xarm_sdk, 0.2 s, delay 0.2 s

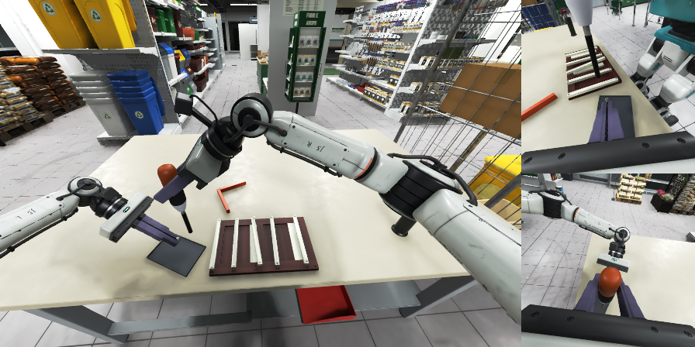R 454 184 265, 6 76 -65, 100 -7 1, 35. L 458 228 58, -21 -75 -63, -97 26 0, 2. Base. Head -4 38. Camera 156 -5 531, 79 -5 -61, -7 -100 0
right.set_servo_cartesian([454.3, 183.8, 264.5, 179.3, -49.6, 86.5])
right.set_gripper_position(235)
left.set_servo_cartesian([458.1, 227.9, 58.0, 179.6, -51.3, -104.8])
left.set_gripper_position(12)
base.move(0.0, 0.0, 0.0)
head.move(-3.9, 37.9)

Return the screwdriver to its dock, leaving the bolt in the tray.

right.set_servo_cartesian([459.1, 87.9, 273.5, 179.7, -49.8, 82.3])
right.set_gripper_position(2)
left.set_servo_cartesian([456.5, 229.9, 54.7, 177.9, -35.0, -103.0])
left.set_gripper_position(1)
base.move(0.0, -0.1, 0.0)
